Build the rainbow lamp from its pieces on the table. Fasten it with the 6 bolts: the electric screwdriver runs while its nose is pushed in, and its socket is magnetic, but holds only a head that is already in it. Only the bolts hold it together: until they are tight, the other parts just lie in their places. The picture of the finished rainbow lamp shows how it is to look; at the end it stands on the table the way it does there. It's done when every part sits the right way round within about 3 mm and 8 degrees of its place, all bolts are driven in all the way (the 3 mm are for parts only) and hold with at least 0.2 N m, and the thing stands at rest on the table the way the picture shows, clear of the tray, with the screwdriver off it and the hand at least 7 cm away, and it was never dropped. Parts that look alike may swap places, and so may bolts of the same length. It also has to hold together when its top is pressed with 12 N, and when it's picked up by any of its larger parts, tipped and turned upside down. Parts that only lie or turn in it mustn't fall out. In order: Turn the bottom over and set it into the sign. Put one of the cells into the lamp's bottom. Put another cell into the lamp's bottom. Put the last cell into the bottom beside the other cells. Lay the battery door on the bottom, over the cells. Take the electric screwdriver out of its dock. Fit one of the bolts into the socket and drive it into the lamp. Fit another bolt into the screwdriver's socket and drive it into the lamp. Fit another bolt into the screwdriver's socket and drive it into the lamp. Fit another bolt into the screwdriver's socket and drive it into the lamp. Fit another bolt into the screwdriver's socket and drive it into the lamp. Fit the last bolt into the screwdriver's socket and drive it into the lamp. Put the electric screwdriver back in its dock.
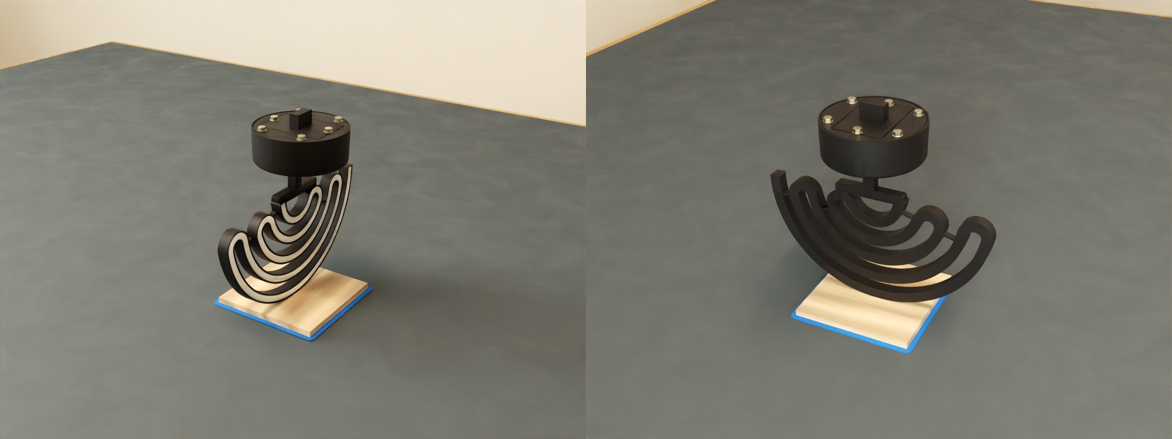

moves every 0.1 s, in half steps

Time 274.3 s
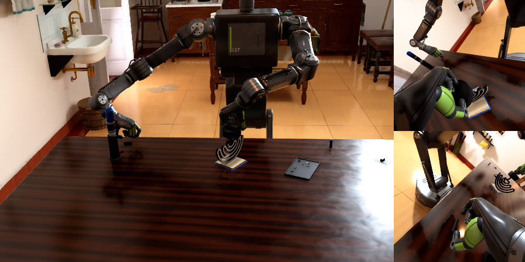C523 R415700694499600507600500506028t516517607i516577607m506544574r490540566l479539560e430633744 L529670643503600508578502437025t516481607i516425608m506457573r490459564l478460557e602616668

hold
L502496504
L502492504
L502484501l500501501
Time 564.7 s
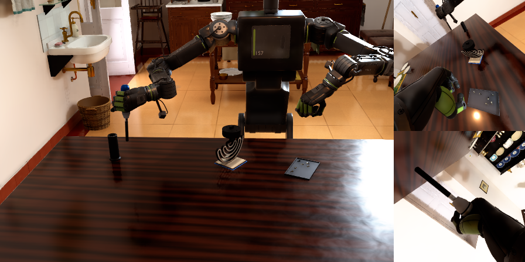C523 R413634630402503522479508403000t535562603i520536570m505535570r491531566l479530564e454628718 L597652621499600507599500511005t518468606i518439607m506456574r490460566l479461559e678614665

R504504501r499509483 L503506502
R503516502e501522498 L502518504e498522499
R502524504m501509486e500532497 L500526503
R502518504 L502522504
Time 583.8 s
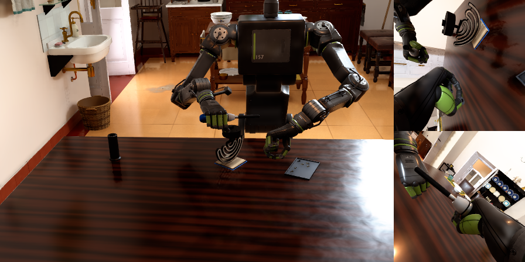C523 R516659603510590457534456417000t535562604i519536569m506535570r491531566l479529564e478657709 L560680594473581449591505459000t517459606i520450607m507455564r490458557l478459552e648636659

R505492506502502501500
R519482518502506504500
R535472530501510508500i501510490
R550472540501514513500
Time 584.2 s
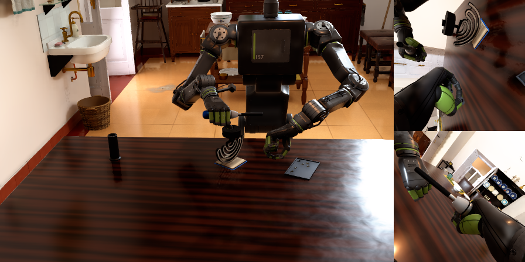C523 R519656607505590457532458415000t535562604i519536570m506535570r491531566l479529564e480658708 L560680594473581449591505459000t517459606i520450607m507455564r490458557l478459552e648636659

R562476548502516514500m500509486 L502498504500502500500
R570486554503520517500 L502496504
R574498559502522518500 L504492505500504497500
R577516561503524519500e568530486 L508488513496512492500
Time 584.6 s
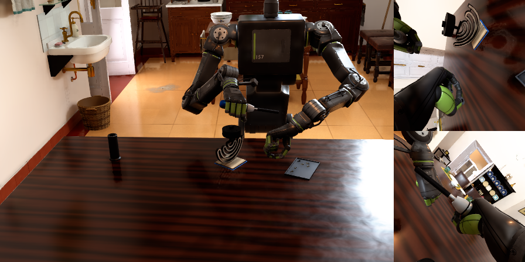C523 R533654618488590459524462411000t535562604i519536570m506535570r491531566l479529564e492664706 L560679594472581449590504458000t517459606i520450607m507455564r490458557l478459552e648636659

R574530561503524519500 L512484521495520487500e511480488
R569542558503524519500i502509489 L521480526495528482500
R563554556503524519500 L524476532493534478500
R557564554503524519500 L530480538493540475500
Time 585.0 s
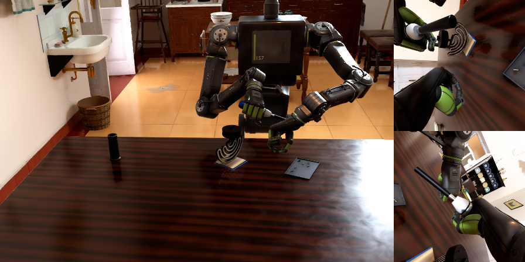C523 R547663630468588464512466407000t535562603i520536569m506535569r491531566l479529564e507670707 L564676600473583451580491440000t517459606i520450607m507455564r490458557l478459552e651631656

R552570551503524519500m499510486 L537486541495546472500
R544574545503524519500 L542494541497548473500
R537576541502524518500 L547498540498548474500
R532570534501522516500 L553506539501548474500
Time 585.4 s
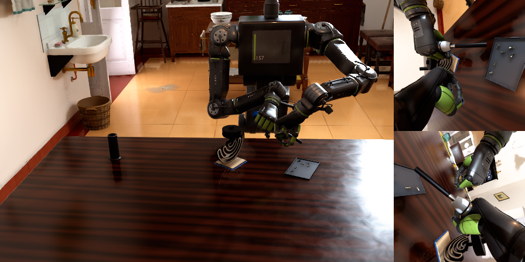C523 R556680641449582474499469405000t535562603i520536569m505535569r491531566l479529564e519674713 L574674609473586457550475417000t517459606i520450607m507455564r490458557l478459552e653626655

R525560527504516512500e535502512 L557514540503550475500
R516548519503512509500 L560524539506550477500
R511534512501508506500 L563530539508550479500
R508520506i501509490m500510486 L566538538512548479500e507496500
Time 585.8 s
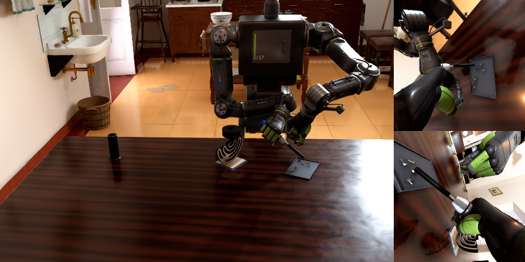C523 R560691645440578480492470405000t535562603i520536569m505535569r491531566l479529564e526675716 L588680618474592470511472405000t517459606i520450607m507455564r490458557l478459552e656624655

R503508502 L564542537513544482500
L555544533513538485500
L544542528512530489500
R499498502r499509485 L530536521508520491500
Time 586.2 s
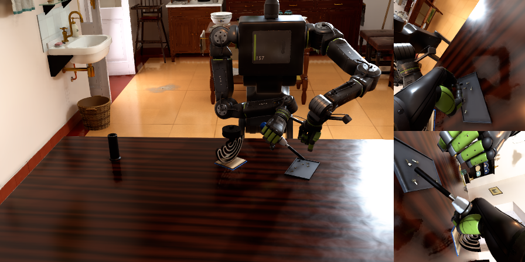C523 R561693645440578480492470405000t535562603i520536569m505535569r491531566l479529564e526675716 L600690625477596486480482404000t517459606i520450607m507455564r490458557l478459552e657625656

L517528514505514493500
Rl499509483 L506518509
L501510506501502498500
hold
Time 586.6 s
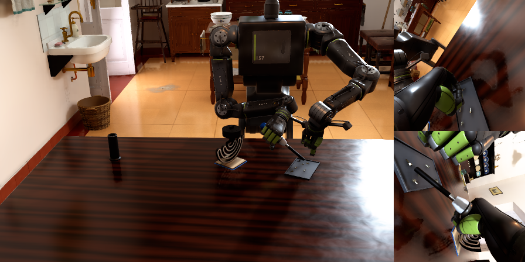C523 R561693645440578480492470405000t535562603i520536569m505535569r491531566l479529564e526675716 L603695627479597490473485405000t517459606i520450607m507455564r490458557l478459552e656627656

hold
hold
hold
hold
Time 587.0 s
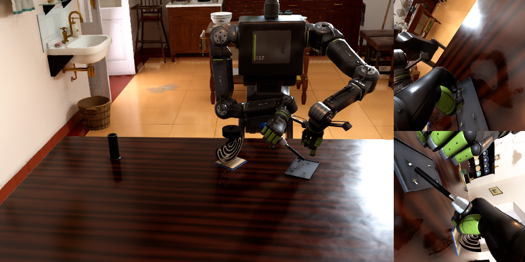C523 R561693645440578480492470405000t535562603i520536569m505535569r491531566l479529564e526675716 L603695627480597490473485405000t517459606i520450607m507455564r490458557l478459552e656627656

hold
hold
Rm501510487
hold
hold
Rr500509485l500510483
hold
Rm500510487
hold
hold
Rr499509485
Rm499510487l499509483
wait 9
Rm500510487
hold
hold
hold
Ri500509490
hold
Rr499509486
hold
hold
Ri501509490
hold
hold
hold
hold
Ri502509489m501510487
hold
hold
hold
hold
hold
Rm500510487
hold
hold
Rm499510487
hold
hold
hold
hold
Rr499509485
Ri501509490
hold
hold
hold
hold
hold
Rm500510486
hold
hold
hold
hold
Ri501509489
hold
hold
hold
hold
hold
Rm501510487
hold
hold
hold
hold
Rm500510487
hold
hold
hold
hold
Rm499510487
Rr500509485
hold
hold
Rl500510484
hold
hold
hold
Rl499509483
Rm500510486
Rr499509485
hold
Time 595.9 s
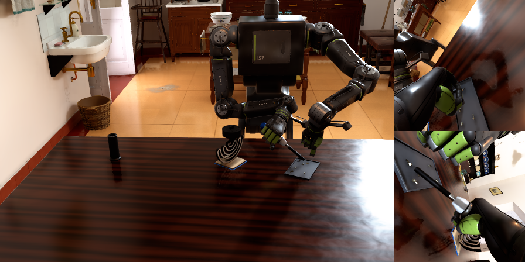C523 R561693645440578480492470405000t535562603i520536570m505535569r491531566l479529564e526675716 L603695627480597490473485405000t517459606i520450607m507455564r490458557l478459552e656627656

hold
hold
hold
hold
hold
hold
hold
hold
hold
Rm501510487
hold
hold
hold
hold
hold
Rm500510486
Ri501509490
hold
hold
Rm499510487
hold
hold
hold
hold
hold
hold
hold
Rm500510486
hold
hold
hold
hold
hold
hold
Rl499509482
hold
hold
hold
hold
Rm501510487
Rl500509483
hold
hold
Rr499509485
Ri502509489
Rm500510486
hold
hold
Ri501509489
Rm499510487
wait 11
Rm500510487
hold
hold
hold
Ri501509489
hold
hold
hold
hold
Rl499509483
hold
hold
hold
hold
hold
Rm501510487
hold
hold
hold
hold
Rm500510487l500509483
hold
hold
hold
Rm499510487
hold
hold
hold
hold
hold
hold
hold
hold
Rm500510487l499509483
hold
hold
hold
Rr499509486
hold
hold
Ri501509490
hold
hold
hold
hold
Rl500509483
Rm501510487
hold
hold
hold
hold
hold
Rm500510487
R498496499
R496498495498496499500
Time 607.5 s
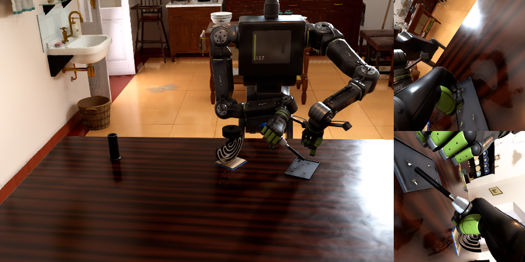C523 R561693645441578480492470405000t535562603i520536570m506535570r491531566l479530564e526675716 L603695627480597490473485405000t517459606i520450607m507455564r490458557l478459552e656627656

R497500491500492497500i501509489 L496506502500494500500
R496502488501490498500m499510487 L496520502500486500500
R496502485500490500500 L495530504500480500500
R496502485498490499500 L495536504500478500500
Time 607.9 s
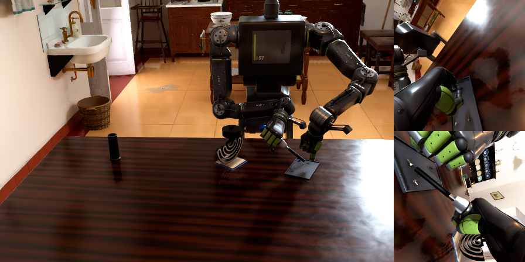C523 R561694641442578476499470405000t535562603i520536569m505535570r491531566l479530564e524675715 L602700627481597488484485402000t517459606i520450607m507455564r490458557l478459552e656630657

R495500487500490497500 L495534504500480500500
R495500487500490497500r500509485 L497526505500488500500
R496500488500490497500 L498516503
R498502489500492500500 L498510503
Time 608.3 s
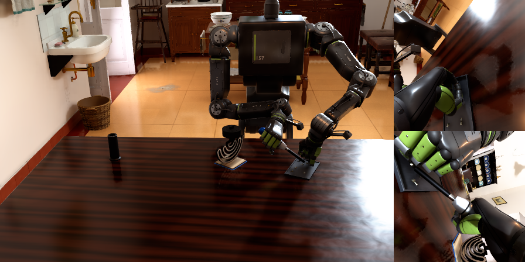C523 R560695638445578471506470405000t535562603i520536569m505535570r491531566l479530564e520675714 L602706627482597487492485401000t517459606i520450607m507455564r490458557l478459552e655633659

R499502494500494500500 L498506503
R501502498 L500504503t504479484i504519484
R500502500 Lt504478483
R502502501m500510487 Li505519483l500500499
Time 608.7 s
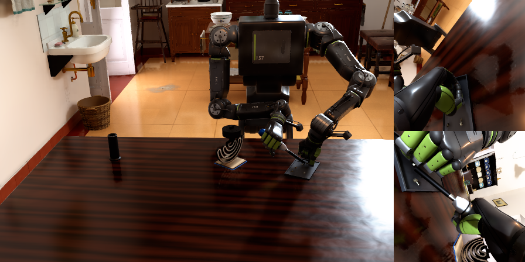C523 R560696637445578470508469405000t535562603i520536569m505535569r491531566l479530564e519675714 L602706627482597487492485401000t517459606i520450607m507455564r490458557l478459552e655633659

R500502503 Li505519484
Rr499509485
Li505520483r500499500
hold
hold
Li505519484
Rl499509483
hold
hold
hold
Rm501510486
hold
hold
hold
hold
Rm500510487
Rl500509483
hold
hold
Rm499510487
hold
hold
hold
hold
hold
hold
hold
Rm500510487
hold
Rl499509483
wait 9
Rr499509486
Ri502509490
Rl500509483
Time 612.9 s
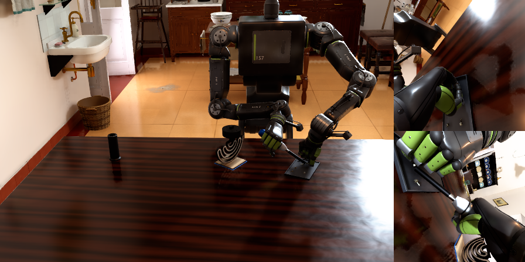C523 R560697637446579470507469405000t535562603i520536569m505535569r491531566l479530564e519675714 L602706627482597487492485401000t517459606i519450607m507455564r490457557l478459551e655633659

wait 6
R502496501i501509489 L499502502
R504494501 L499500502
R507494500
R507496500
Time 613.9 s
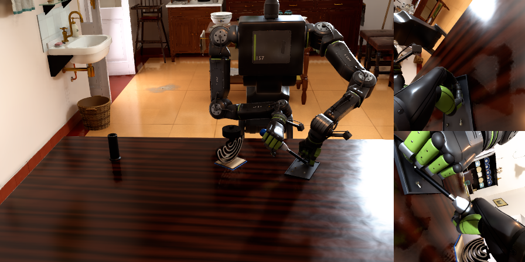C523 R562696637445578470508469405000t535562603i520536569m505535569r491531566l479530564e520675714 L602706627482597487492485401000t517459606i519450607m507455564r490457557l478459551e655633659

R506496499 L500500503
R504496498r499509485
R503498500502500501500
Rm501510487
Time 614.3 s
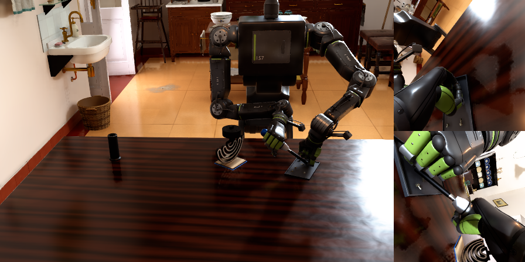C523 R562696636445578471508470405000t535562603i520536569m505535569r491531566l479530564e521674713 L602706627482597487492485401000t517459606i519450607m507455564r490457557l478459551e655633659

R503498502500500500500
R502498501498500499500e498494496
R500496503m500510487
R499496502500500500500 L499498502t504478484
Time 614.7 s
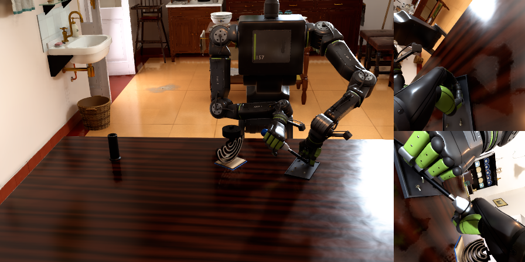C523 R562696636446578470508469405000t535562603i520536569m506535569r491531566l479530564e521674713 L602706627482597487492485401000t517459606i519450607m507455564r490457557l478459551e655633659

L499494502
R498496503 L502486501
R497494505i501509489 L504476501t504480485i504518485
R491490506502500501500 L504468501498506499500t504482487i504516487m500500501r500501501l500500501
